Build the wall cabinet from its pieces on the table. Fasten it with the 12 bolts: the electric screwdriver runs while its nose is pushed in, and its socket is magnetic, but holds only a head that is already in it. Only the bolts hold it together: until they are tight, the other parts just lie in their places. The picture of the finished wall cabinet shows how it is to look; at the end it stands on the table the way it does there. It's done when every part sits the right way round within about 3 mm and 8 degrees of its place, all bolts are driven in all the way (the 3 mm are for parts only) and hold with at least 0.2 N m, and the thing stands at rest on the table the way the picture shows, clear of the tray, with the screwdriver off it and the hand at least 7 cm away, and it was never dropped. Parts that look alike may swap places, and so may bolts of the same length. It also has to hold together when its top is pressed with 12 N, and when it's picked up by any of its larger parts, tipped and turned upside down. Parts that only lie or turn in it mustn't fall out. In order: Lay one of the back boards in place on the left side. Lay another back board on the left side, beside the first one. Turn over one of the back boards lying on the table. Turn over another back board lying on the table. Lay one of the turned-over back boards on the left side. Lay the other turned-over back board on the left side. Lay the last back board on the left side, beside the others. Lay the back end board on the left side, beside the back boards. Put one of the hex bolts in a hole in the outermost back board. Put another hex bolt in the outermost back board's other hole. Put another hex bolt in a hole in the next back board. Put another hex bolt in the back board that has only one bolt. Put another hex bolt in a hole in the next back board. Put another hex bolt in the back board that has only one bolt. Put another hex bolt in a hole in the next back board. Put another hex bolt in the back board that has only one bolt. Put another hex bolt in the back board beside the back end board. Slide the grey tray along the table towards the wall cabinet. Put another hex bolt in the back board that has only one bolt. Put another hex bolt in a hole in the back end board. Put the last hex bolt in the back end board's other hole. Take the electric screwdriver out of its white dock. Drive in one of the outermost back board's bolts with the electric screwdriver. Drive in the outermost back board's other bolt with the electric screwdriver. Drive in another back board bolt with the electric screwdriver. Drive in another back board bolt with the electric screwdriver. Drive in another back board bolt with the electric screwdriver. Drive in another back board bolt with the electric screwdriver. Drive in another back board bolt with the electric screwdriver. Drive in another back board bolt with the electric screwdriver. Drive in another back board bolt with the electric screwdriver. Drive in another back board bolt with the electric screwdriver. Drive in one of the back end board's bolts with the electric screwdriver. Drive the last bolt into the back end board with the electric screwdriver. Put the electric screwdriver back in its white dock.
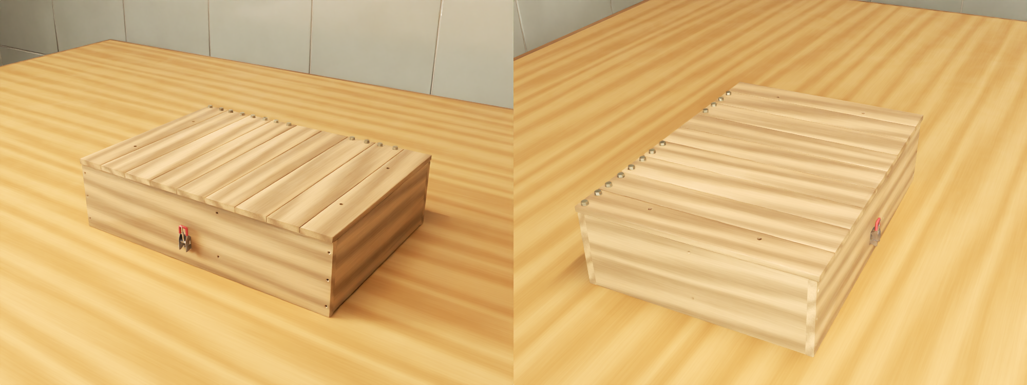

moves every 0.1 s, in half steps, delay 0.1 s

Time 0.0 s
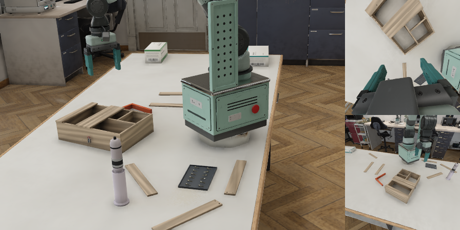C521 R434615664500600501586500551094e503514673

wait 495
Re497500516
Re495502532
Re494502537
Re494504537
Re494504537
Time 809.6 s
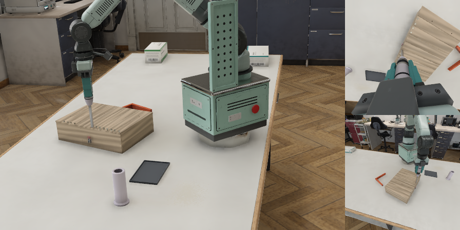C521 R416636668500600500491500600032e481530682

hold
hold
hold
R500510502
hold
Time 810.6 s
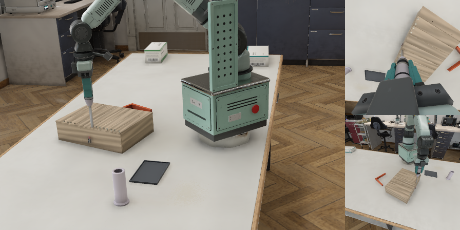C521 R416637668500600500490500599032e481531682

hold
hold
hold
hold
hold
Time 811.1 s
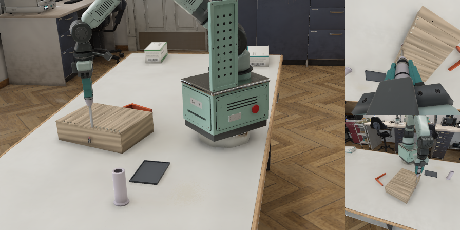C521 R416637668500600500491500600032e481531682

hold
hold
hold
hold
hold
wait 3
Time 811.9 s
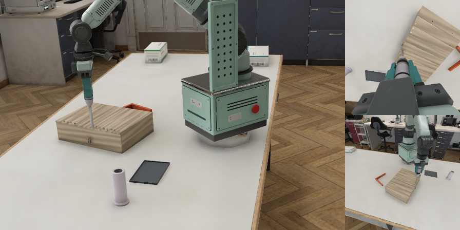C521 R416637668500600500491500600032e481531682

hold
hold
hold
hold
hold
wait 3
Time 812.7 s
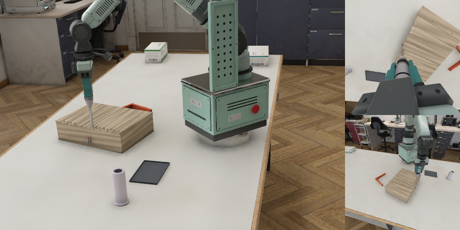C521 R416637668500600500491500600032e481531682

hold
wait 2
R502508500
R500486502
R502462502
R513466494
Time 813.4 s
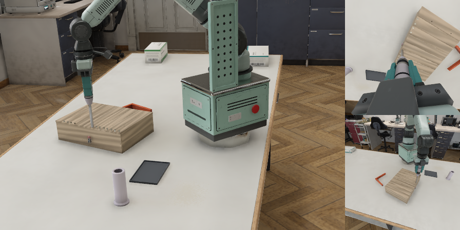C521 R416636668500600500491500600032e482530682

R523482484
R523504485
R511510494
R504508499
hold
